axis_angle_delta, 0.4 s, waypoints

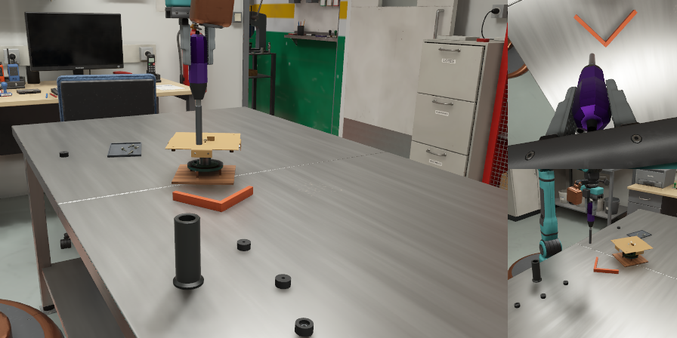R 564 -215 319, 0 -1 -100, 99 -12 0, 34. Base. Camera 155 -1115 398, 49 82 -29, 86 -51 2

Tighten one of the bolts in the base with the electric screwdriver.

position: 9.0 15.9 -0.9; rotation: 0.95 -0.32 0.03 0.3; gripper: 2.4
